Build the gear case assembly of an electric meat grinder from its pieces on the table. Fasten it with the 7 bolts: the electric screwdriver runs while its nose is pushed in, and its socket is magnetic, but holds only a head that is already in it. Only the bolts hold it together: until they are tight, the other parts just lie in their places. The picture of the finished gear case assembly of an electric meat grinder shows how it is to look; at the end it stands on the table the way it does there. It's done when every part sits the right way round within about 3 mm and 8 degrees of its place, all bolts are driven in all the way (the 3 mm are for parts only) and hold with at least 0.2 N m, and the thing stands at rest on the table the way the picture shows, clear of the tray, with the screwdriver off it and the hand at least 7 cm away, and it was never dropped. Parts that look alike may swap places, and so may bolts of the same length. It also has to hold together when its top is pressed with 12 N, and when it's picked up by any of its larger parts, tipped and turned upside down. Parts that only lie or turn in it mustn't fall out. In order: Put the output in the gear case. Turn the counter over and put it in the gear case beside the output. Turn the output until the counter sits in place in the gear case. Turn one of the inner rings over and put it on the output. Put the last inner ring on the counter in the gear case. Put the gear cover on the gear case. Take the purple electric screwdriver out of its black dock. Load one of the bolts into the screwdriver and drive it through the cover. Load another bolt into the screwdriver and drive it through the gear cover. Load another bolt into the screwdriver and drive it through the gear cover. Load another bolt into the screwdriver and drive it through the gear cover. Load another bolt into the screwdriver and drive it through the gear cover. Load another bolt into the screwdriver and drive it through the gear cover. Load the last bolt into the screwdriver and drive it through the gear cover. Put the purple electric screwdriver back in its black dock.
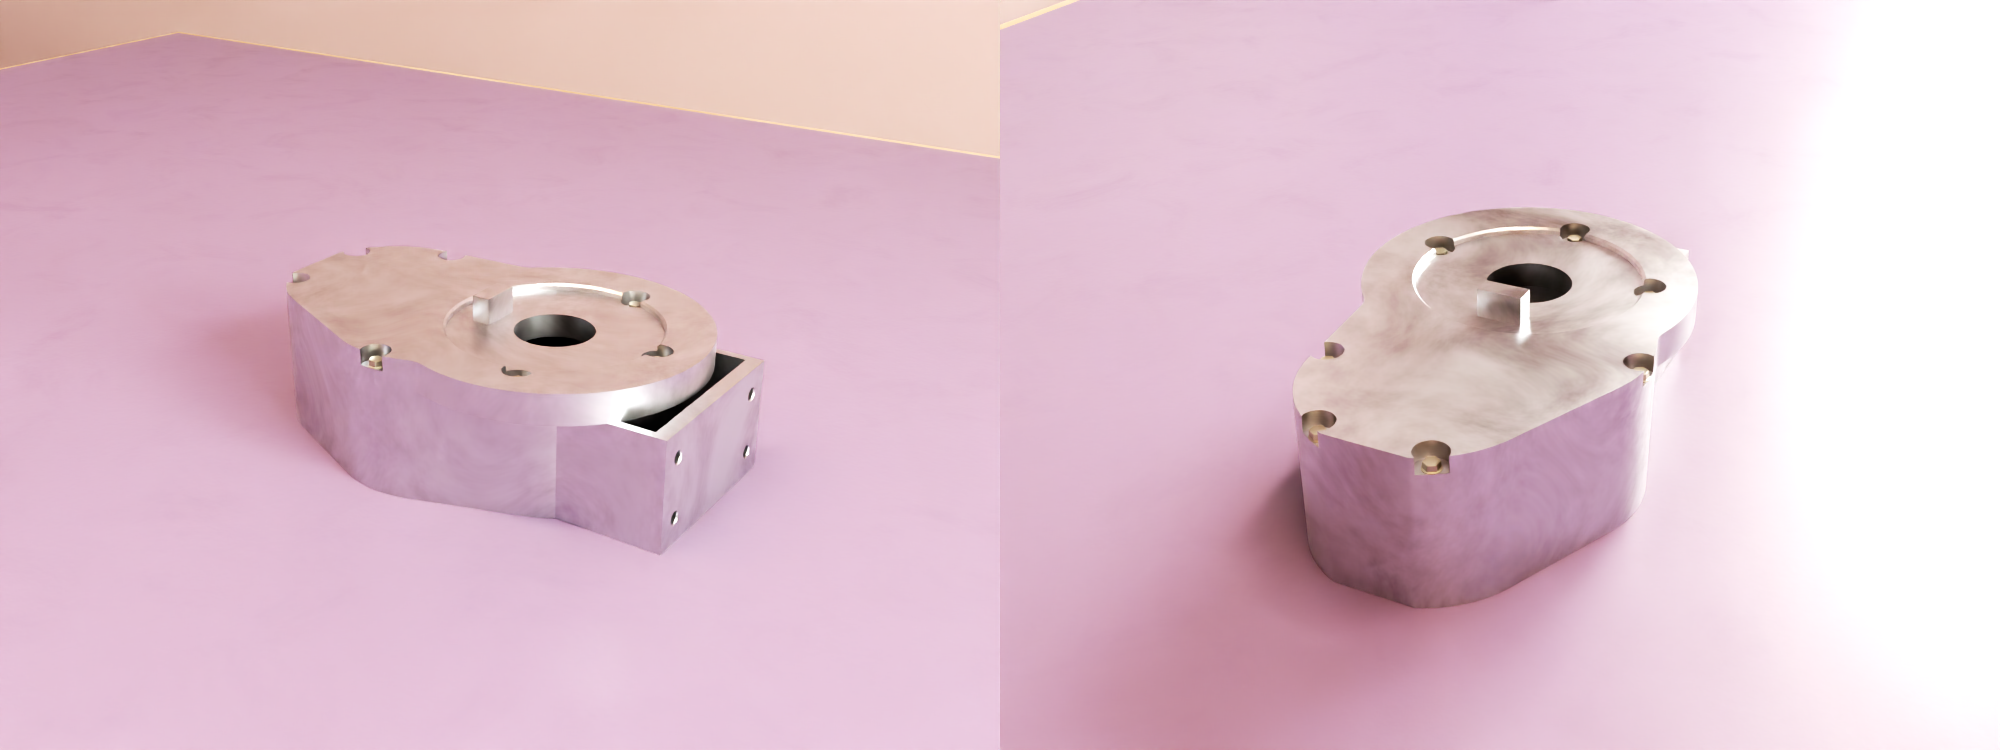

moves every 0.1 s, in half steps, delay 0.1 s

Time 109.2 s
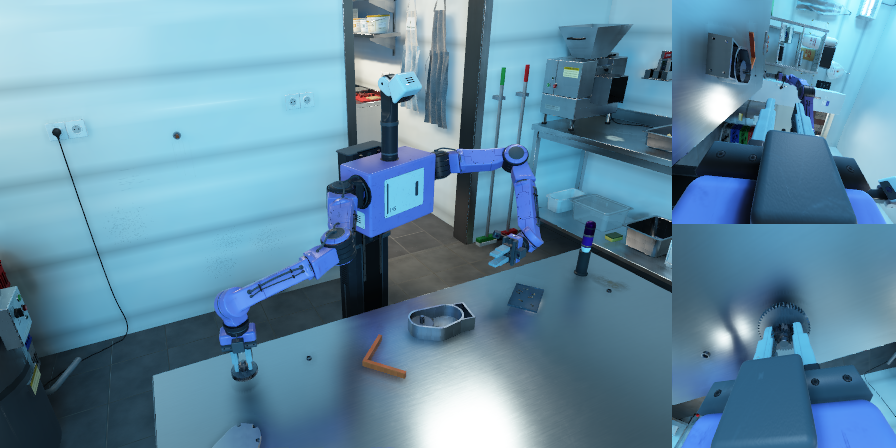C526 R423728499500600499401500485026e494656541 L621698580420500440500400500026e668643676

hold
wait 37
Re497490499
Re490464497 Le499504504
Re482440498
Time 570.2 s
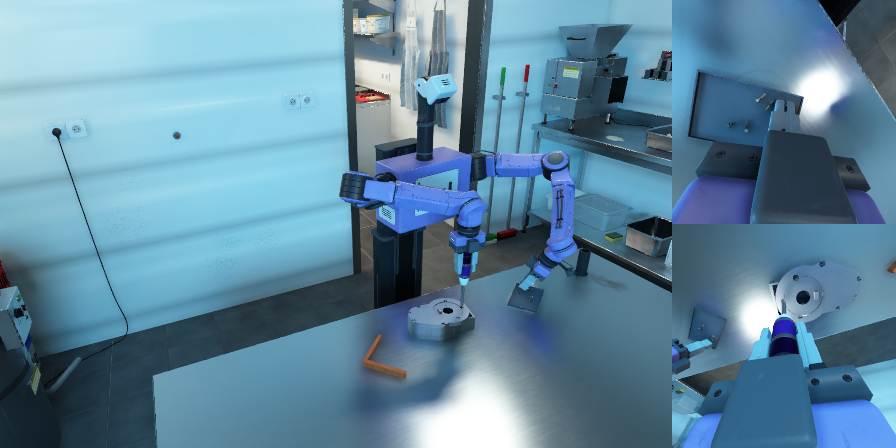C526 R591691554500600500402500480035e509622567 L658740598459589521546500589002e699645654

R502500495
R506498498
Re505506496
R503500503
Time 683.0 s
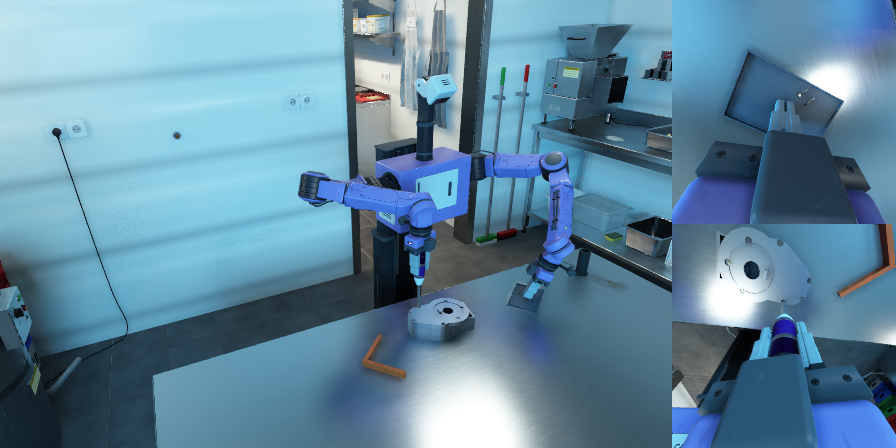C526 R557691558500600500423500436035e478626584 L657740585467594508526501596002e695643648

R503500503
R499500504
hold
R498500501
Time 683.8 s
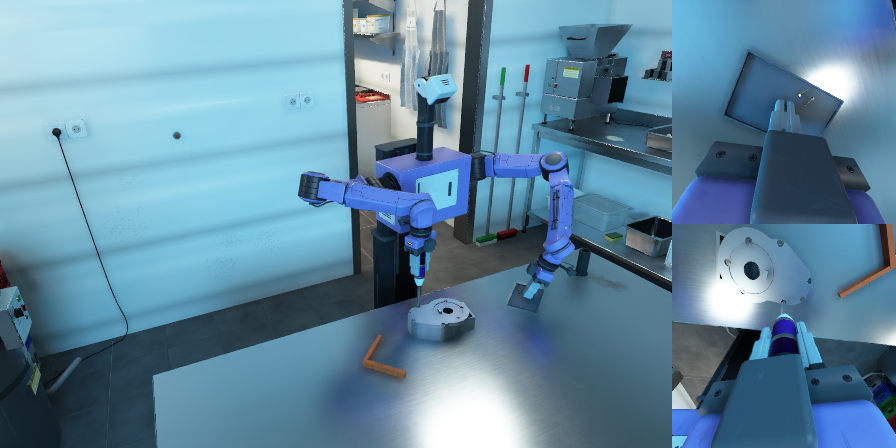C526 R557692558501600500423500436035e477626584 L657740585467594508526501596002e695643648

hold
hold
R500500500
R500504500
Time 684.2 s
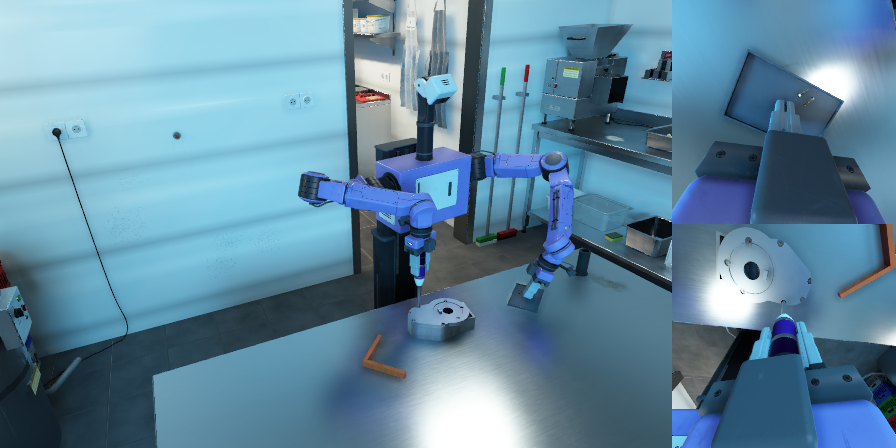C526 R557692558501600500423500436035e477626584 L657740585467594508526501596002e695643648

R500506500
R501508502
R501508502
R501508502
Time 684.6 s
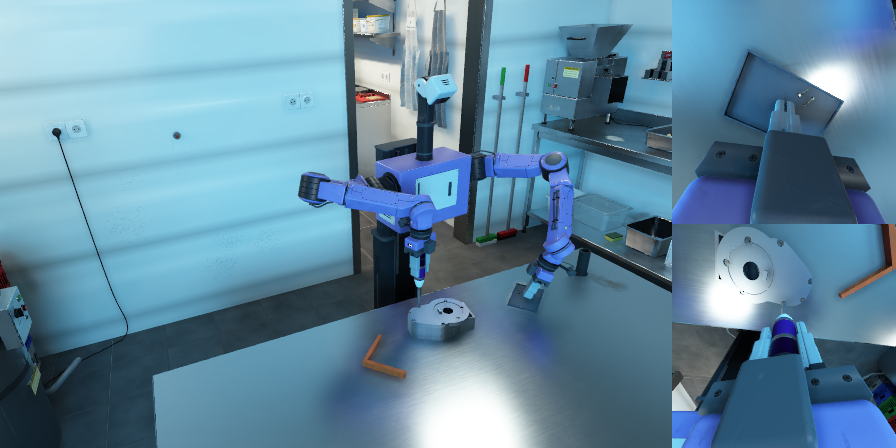C526 R557693558500600500423500436035e477627583 L657740585467594508526501596002e695643648

R500508500
R500508500
hold
hold
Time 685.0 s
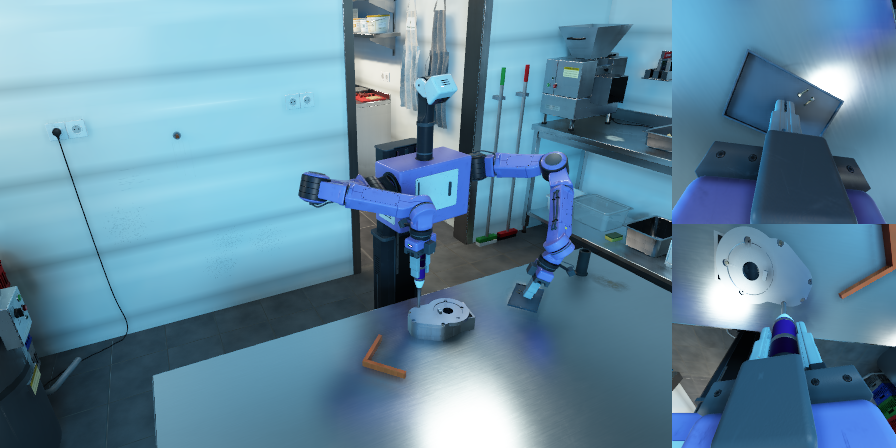C526 R557694558500600500423500436035e478626583 L657740585467594508526501596002e695643648

hold
hold
hold
hold
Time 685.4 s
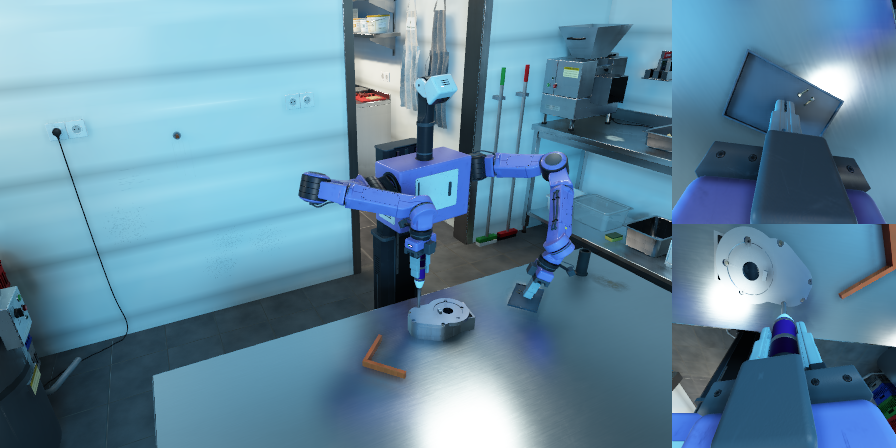C526 R557694558500600500423500436035e478626583 L657740585467594508526501596002e695643648

Re522436520
R500506500
hold
R500506500
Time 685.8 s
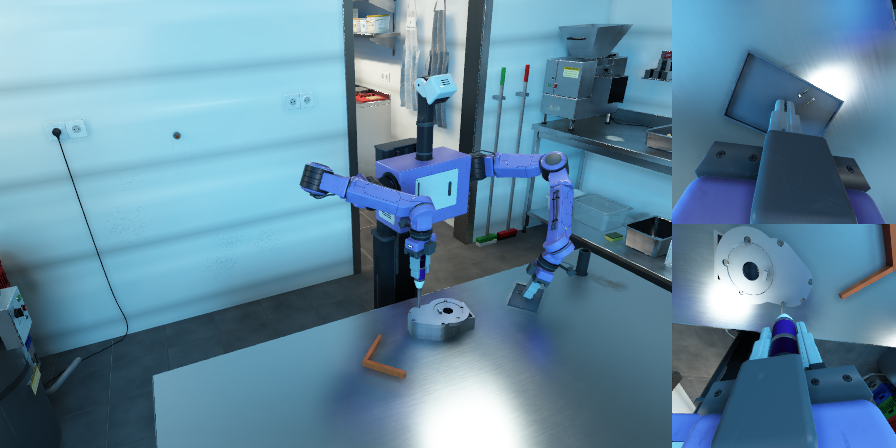C526 R557694558500600500423500436035e480619586 L657740585467594508526501596002e695643648

hold
R500508500 L502496499
L502488499
L499474498501494497500
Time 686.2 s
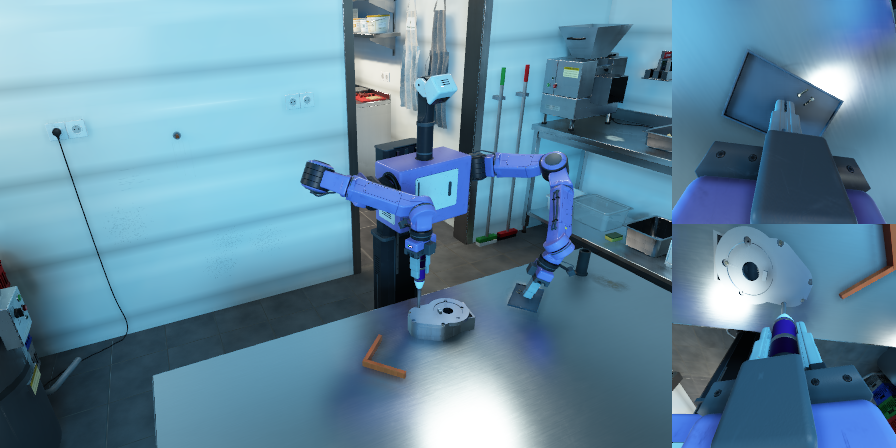C526 R557694558500600500423500436035e481618586 L657740585467594508526501596002e695643648

L496464495501486496500
R498506501502500499500 L490462491500470487500
R498508501 L484468487499452481500
L479476482501434474500
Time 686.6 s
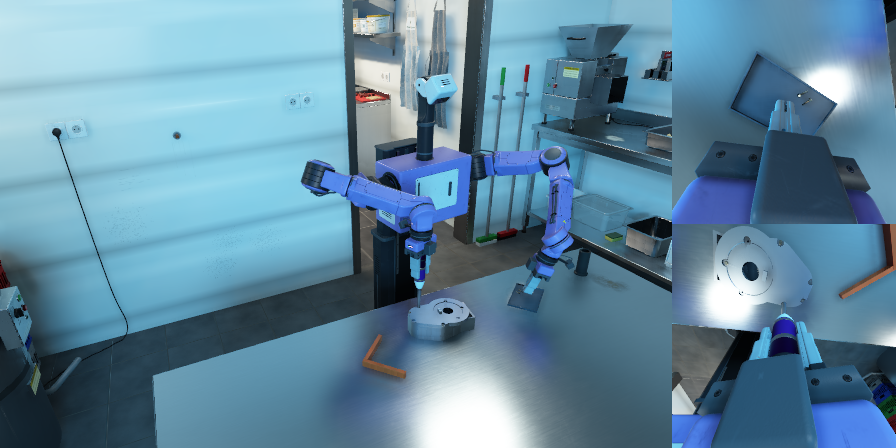C526 R557695558500600500423500436035e481618585 L656734584472596503511500599002e693636649

L478486480504420469500e443422466
L476490481507412466500
L477492483510408464500
R500508500 L476492485516408467500
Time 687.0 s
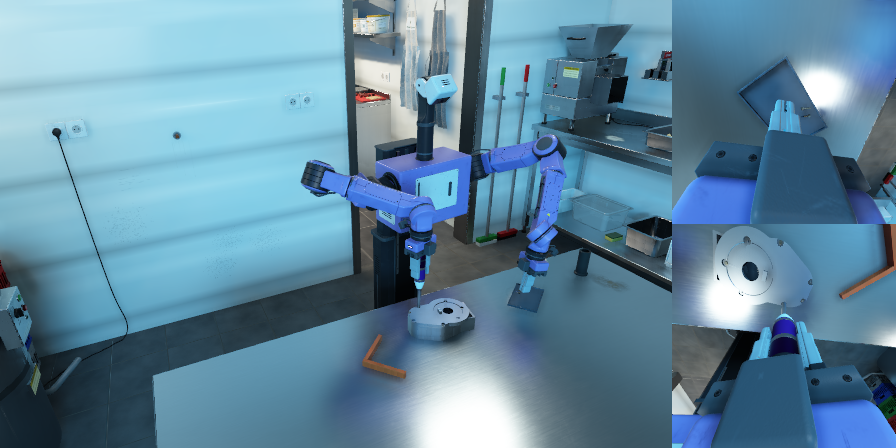C526 R557695558500600500423500436035e480618586 L651731581491600497462499593002e681622641

L474492488521408469500e388462437
L472492489524408472500
L471490491527408475500
L468490493531408480500
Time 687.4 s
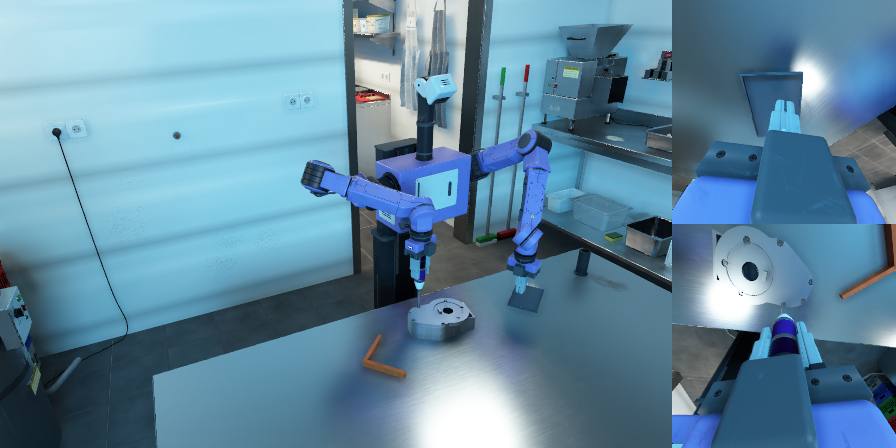C526 R557695558500600500423500436035e481618585 L647730579506599511419499559002e662617631

L462490495532408484500
R498508501 L459490494535408490500e456546461
L459488494537408495500
L459488492537408502500
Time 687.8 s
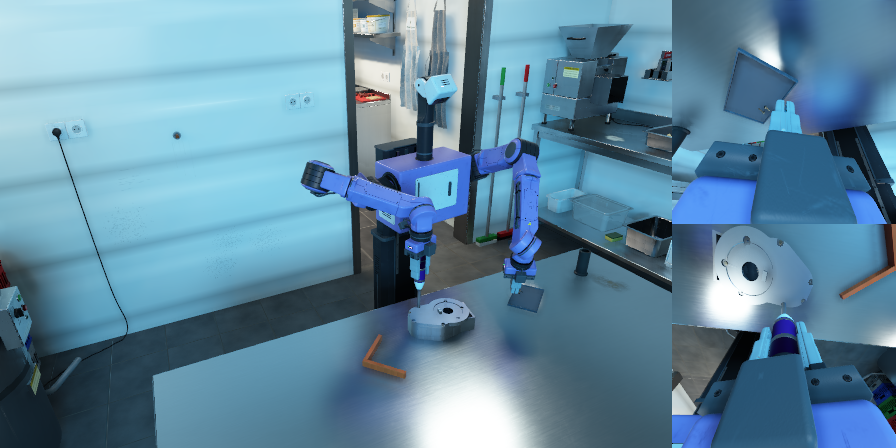C526 R557695558500600500423500436035e480619585 L640728578502594533400499507002e653624624

L458486490536408506500
L453488487536408510500
L451486484533408516500
L451488482531408521500
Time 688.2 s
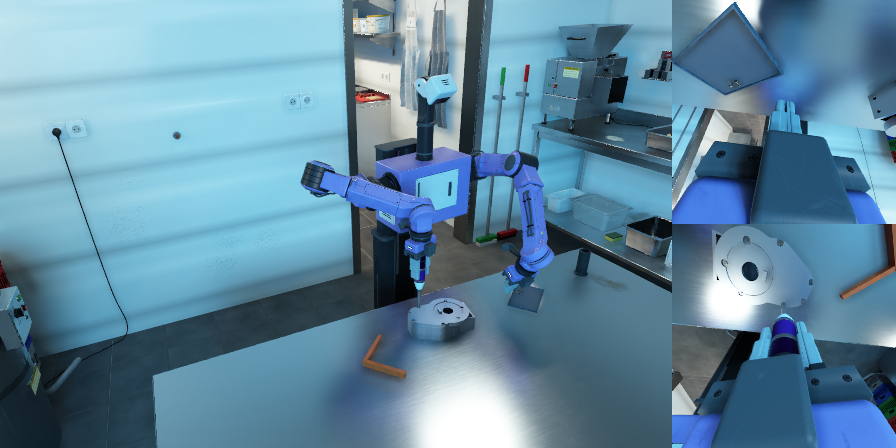C526 R557695558500600500423500436035e480619585 L632725576474585546412499453002e653633620

R501508502 L449488478528408524500
L449490478525408527500
L451492475522406530500
L451496475517406534500
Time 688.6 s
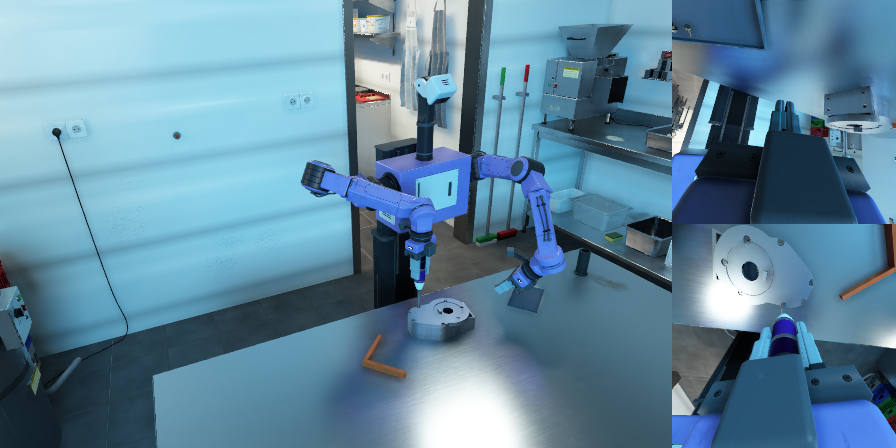C526 R557695558500600500424500436035e481619585 L623724572439571535449499414002e661637622

L452498473513406536500
L456500473506410534500
R498508501 L463500475503418531500
L474500482501434525500
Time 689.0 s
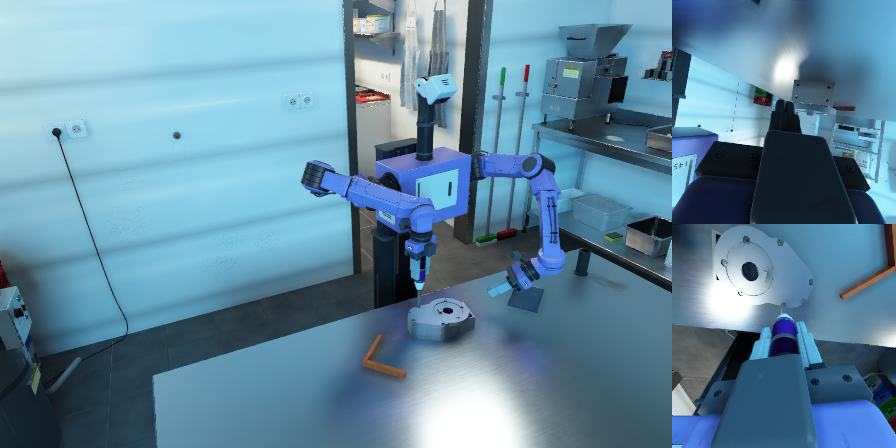C526 R557696558500600500423500436035e481619585 L616723567416555500500499400002e672636628

L483500487498452518500
L491502493499472509500
L494502496
hold
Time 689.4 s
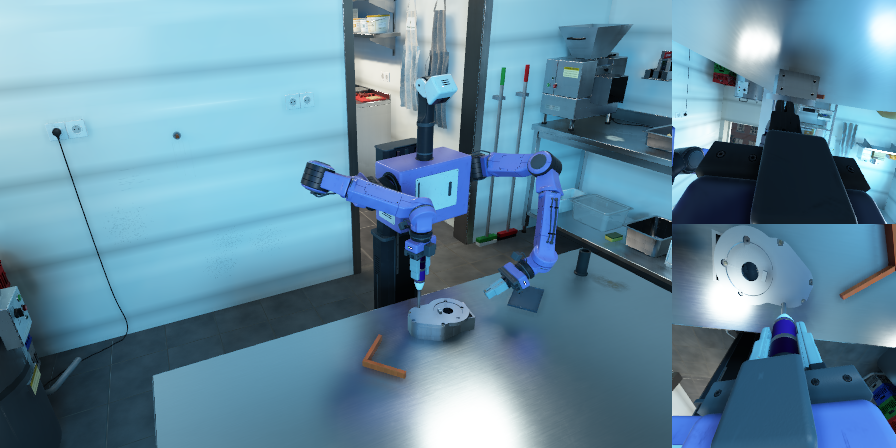C526 R557696558500600500423500436035e480619585 L613723566414548481522500402002e678636632

hold
hold
hold
L500500500
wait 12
R500504500
R500500500e496512495
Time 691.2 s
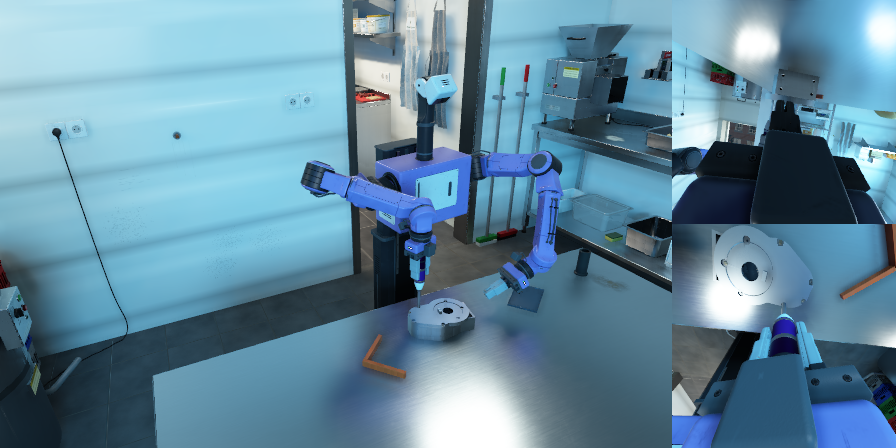C526 R557696558500600500423500436035e480619585 L613723566415548481522500402002e678636632

R500492500
R500484500e489516498
R501472502e489516500
R505460502e493514498
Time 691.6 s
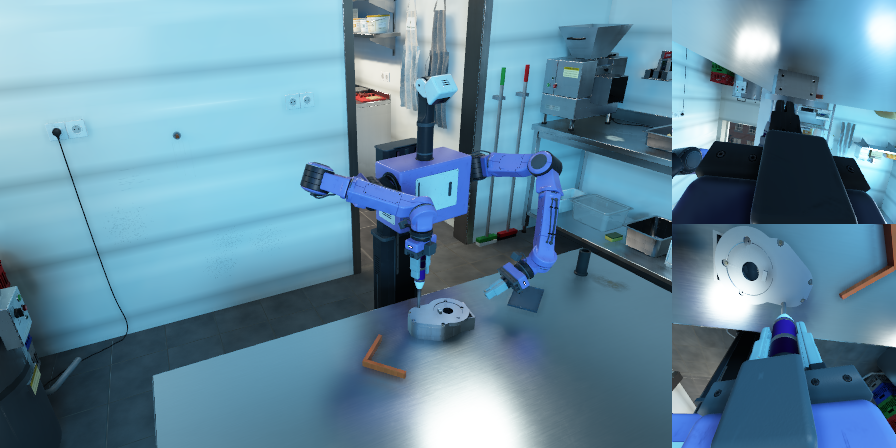C526 R557694557500600500423500436035e479621585 L613724565415548481522500402002e678636632

R521454505e505502492 L501498502498498501500
R539458507500502500500e526486484
R567468508
R590480508500502500500
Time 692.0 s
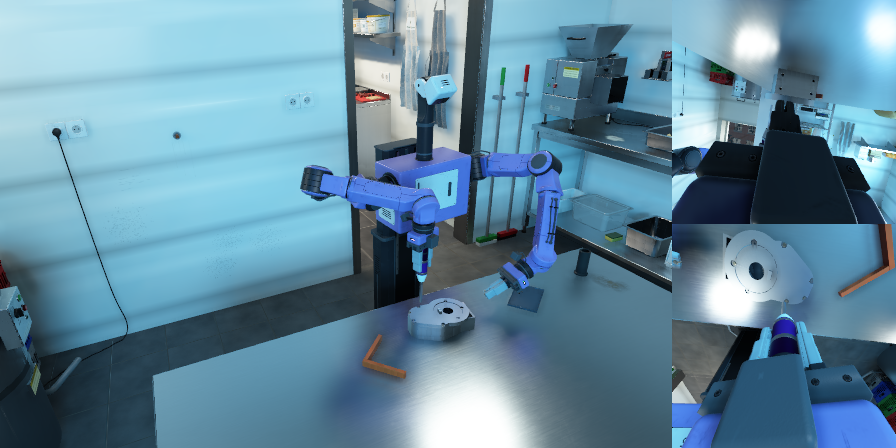C526 R561687558500600501423500436035e483619583 L613723565415548480523500403002e679636632

R608484510e602444469
R617484511499502498500
R619484512499502498500
R620486514
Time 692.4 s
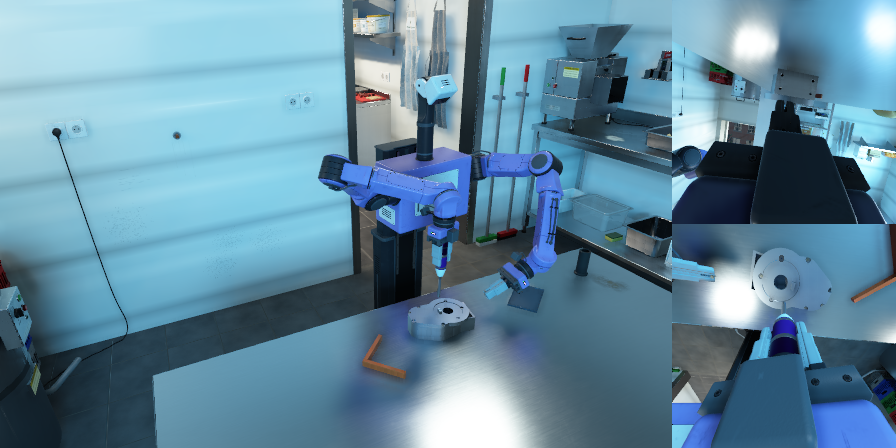C526 R579684560499600501422500437035e502609578 L613723565415548480523500403002e679636632

R618488514499502498500
R617488513499502498500
R611488513499502498500
R600490512499502498500
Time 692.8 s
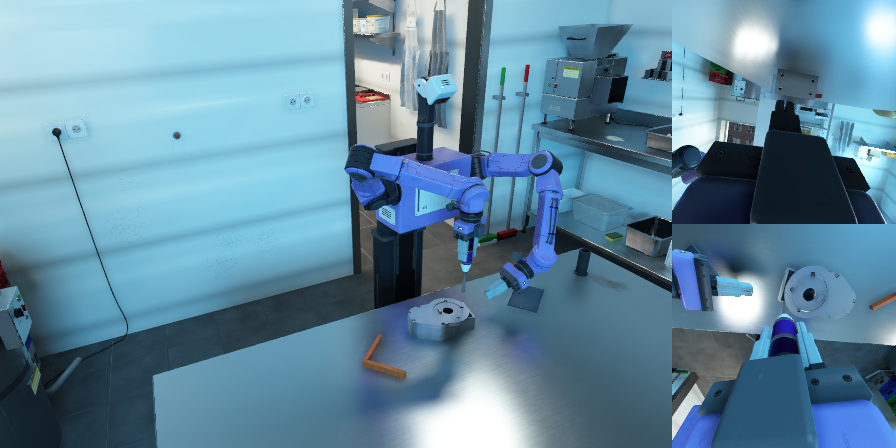C526 R599683562499600501421500438035e522605577 L613723565415548480523500403002e679636632

R578492510499502498500
R554494508e547504500 L498500501
R529496504
hold
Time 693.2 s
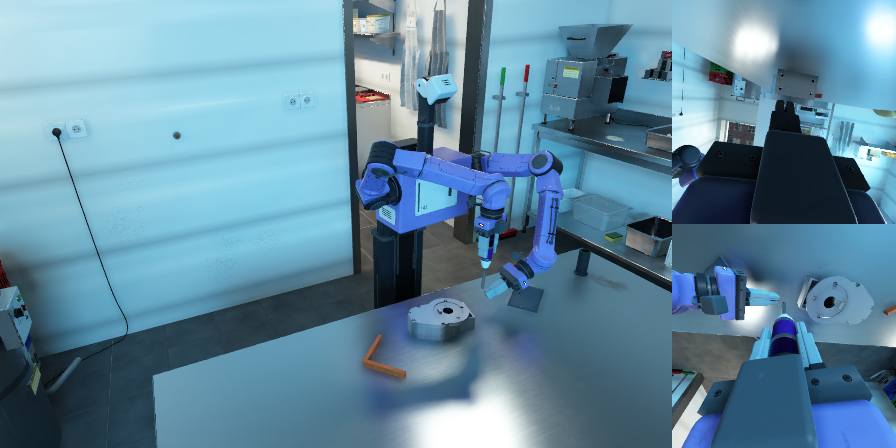C526 R612682563500600501421500439035e532605577 L614723565415548480523500403002e679636632

hold
hold
hold
hold
hold
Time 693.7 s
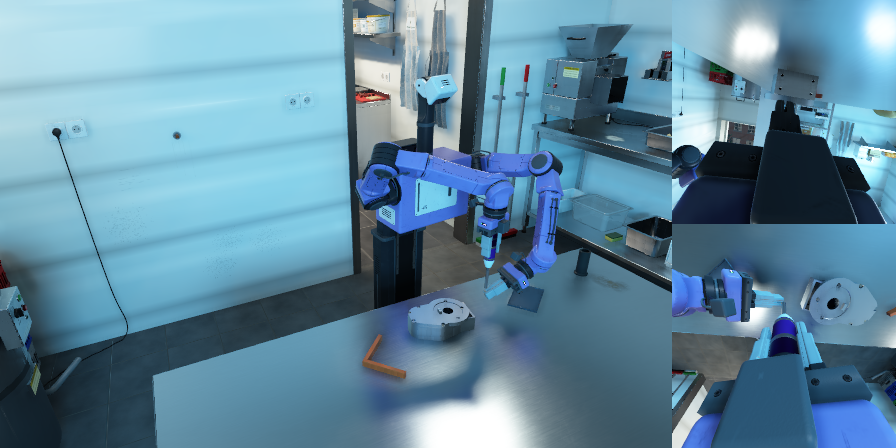C526 R613682563500600501421500439035e533605577 L613723565415548480523500403002e679637632

hold
hold
hold
hold
hold
R500498500
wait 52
R501500504500496500500
R500504506500488500500
R502510510500480500500
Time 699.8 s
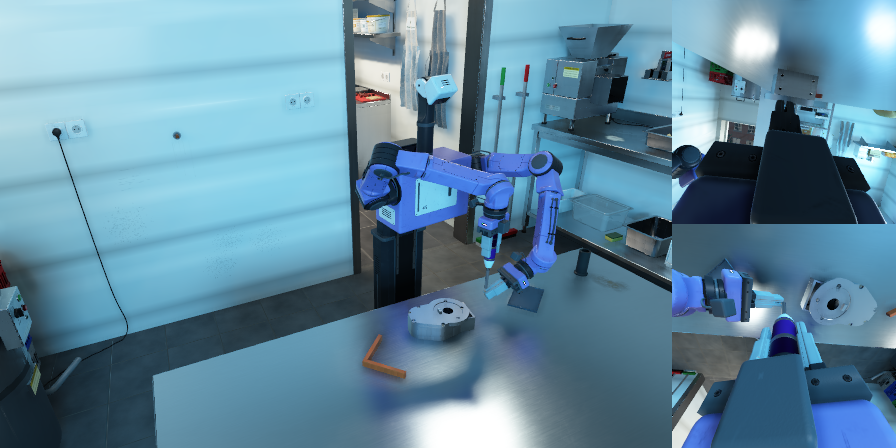C526 R613682564500600501422500437035e533605576 L613723565415548480523500403002e679637632

R500512513500478500500
R502512510500482500500
R499510504 L501498502
hold
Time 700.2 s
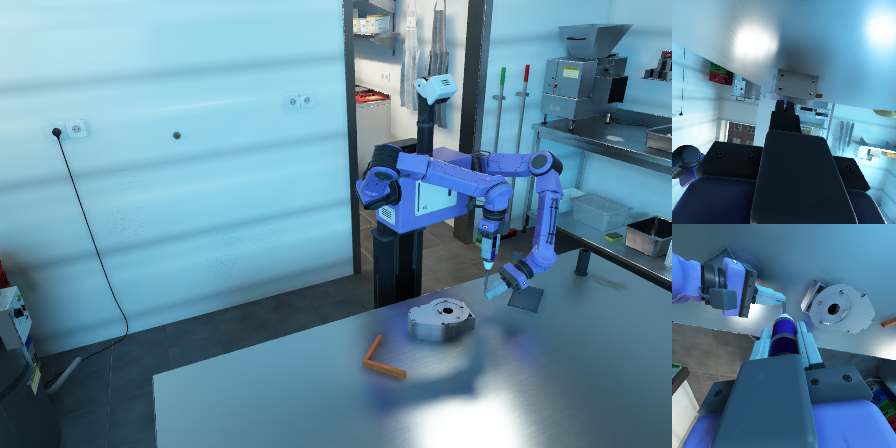C526 R613685565500600501430500429035e533607575 L613723565415548480523500403002e679636632

R500502500
R500500500
R501500502
R501500502
